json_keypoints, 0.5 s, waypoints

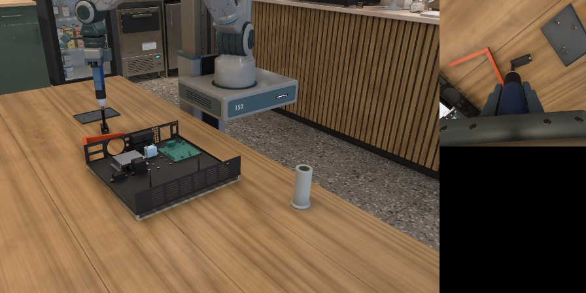R -70 -448 933, 0 -1 -100, -84 54 0, 32. Base. Camera 1146 -868 1304, -72 54 -43, 59 80 0
{"arm": {"points": [-69.8, -446.4, 1052.8, -47.9, -461.6, 932.9, -92.0, -433.5, 932.6]}, "base": [0.0, 0.0, 0.000]}

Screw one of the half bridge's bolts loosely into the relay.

{"arm": {"points": [-69.5, -444.0, 1050.3, -60.9, -450.6, 930.3, -78.1, -439.7, 930.2]}}
